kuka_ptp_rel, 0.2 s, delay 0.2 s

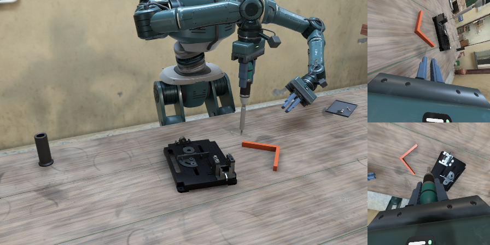R joints 96 21 -82 75 -88 101 24, 533 -94 293, 0 0 -100, 50 -87 0, 30. L joints 20 71 -52 110 -45 32 -39, 394 186 100, 29 -85 -44, -52 -53 67, 10. Torso joints 396. Base. Camera 1364 -634 655, -82 34 -45, 38 92 0

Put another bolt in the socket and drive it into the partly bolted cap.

R: PTP_REL {A1 -0.97, A2 0.39, A3 -0.50, A4 -5.39, A5 -1.27, A6 -1.76, A7 -5.91}
R: GRIP(0.0)
L: PTP_REL {A1 1.97, A2 4.03, A3 -2.16, A4 -0.42, A5 -0.69, A6 1.04, A7 14.18}
